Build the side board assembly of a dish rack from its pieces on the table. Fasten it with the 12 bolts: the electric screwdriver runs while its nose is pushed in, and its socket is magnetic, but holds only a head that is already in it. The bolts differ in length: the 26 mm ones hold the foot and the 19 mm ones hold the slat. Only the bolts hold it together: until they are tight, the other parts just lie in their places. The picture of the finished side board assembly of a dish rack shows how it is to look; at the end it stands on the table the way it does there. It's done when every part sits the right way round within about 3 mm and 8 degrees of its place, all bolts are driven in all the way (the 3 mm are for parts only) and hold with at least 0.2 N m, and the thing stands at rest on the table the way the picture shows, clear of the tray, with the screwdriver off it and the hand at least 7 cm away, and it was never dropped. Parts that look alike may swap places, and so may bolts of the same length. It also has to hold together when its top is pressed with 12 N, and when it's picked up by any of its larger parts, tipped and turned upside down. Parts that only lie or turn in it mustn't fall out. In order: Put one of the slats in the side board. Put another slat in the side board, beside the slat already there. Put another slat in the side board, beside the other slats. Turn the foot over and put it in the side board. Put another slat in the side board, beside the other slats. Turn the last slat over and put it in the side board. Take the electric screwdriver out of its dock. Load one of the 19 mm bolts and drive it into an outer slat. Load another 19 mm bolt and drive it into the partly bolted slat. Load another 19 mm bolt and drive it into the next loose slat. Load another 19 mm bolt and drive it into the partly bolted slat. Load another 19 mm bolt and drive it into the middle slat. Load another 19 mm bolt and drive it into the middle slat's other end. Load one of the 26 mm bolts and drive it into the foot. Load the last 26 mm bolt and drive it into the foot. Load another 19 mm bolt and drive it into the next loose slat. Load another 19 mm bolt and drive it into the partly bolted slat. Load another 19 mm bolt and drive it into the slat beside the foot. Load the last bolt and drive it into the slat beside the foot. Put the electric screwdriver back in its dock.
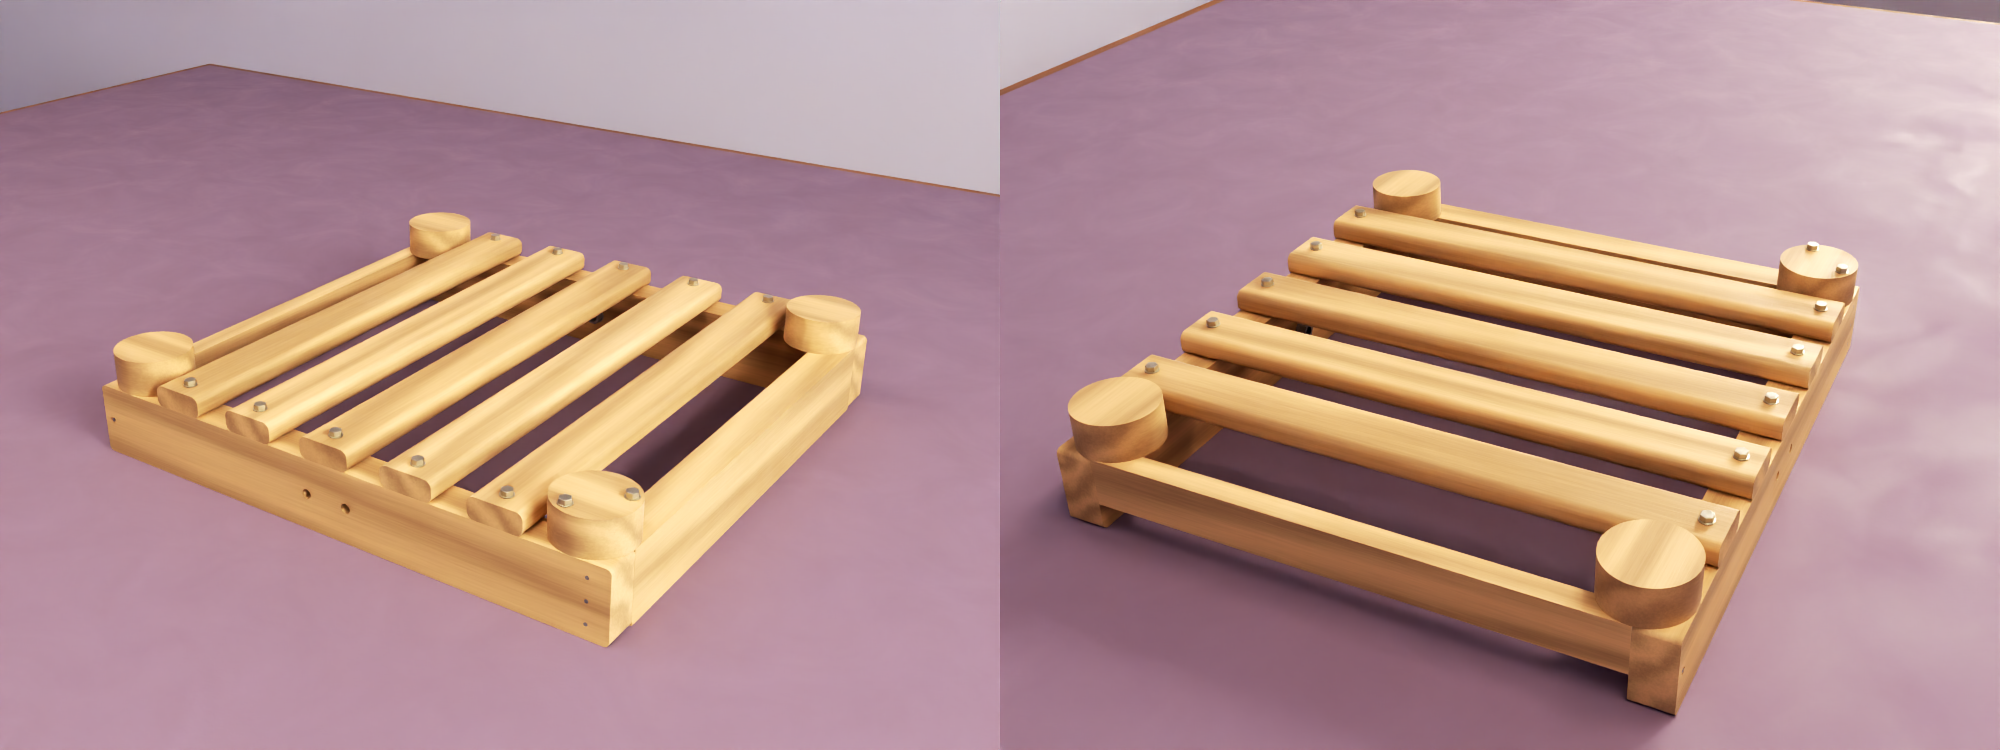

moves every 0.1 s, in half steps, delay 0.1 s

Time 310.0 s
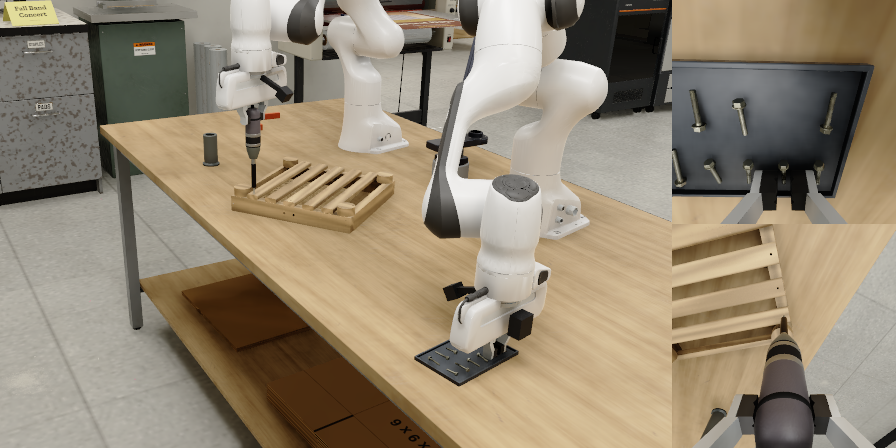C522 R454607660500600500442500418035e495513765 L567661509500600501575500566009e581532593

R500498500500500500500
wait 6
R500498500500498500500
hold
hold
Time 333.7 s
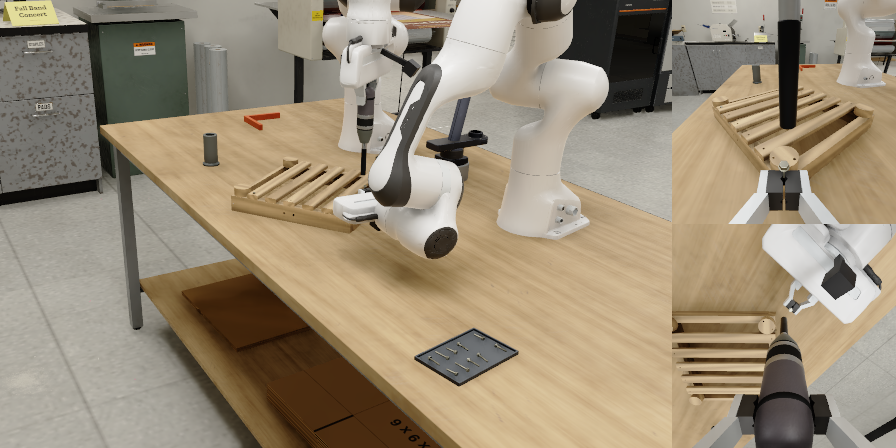C522 R516585624501600500459500409035e510527743 L517633621456500590590500544001e582524601

R505514485
R504514483
R503512487
R502508494
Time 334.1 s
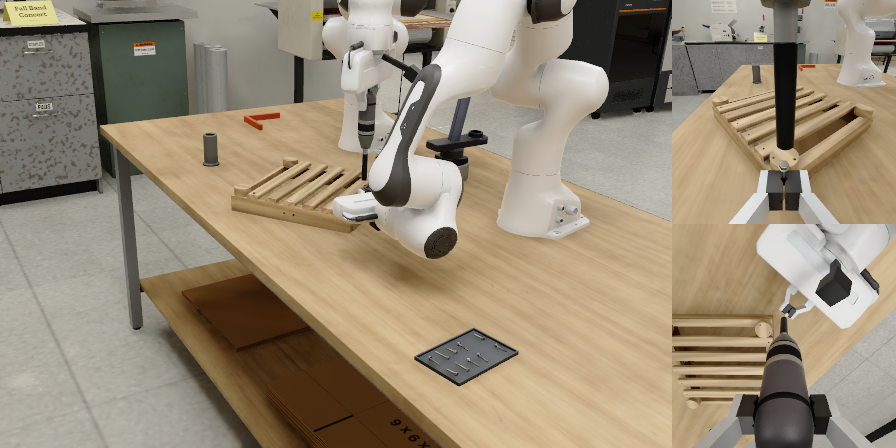C522 R517588621501600500459501409035e511530741 L517633621456500590590500544001e582524601

R501502498
R500502500
R500502500
R499502502
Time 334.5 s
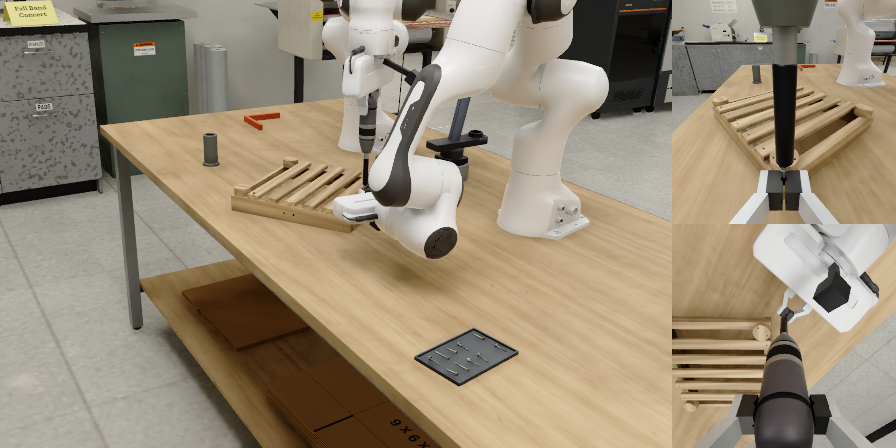C522 R517589620500600500459500409035e511531740 L517633621456500590590500544001e582524601

R499502502
R500502500
R501504498
R500506500
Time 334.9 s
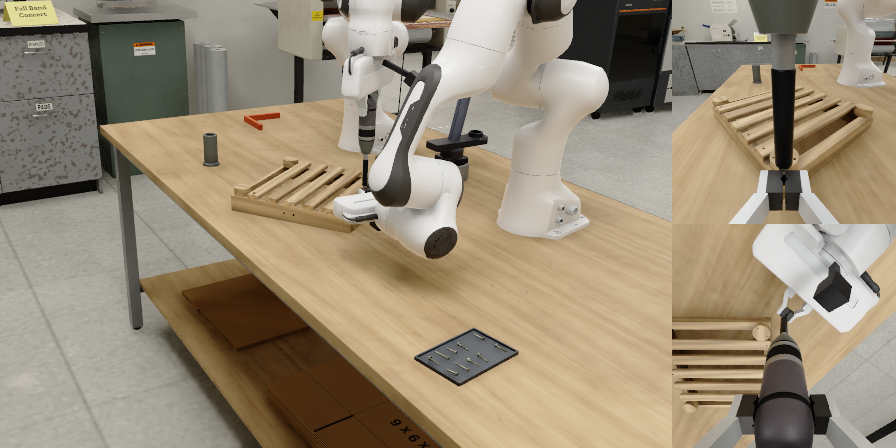C522 R517590620501600500459500409035e511531740 L517633621456500590590500544001e582524601

R500508500
R500512500
R501514498
R501514498
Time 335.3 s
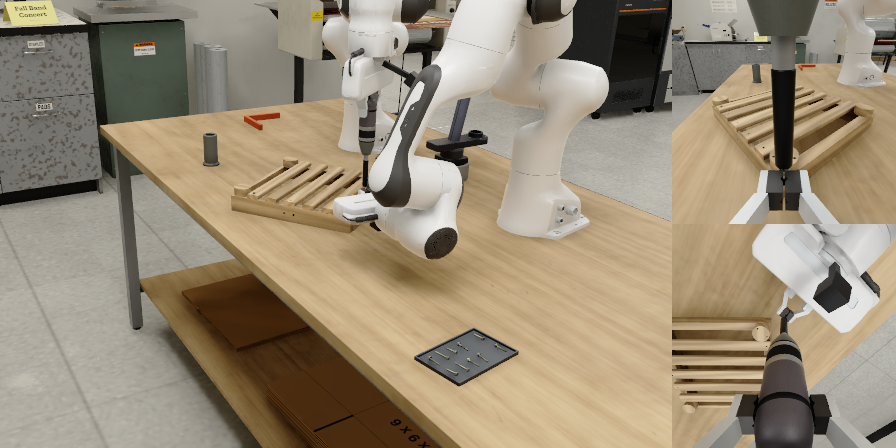C522 R517591620501600500459500409035e511531740 L517633621456500590590500544001e582524601

hold
hold
R499502502
R500496500
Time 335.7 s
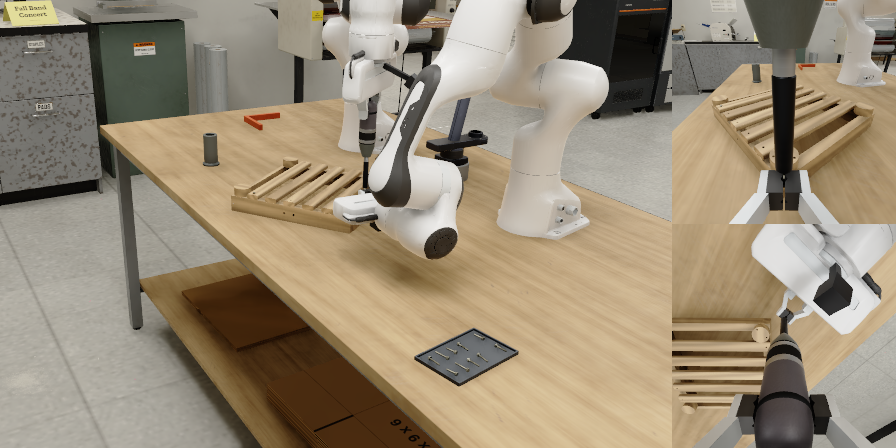C522 R517591620500600500459501409035e511532740 L517633621456500590590500544001e582524601

R500496500
R500500500
hold
hold
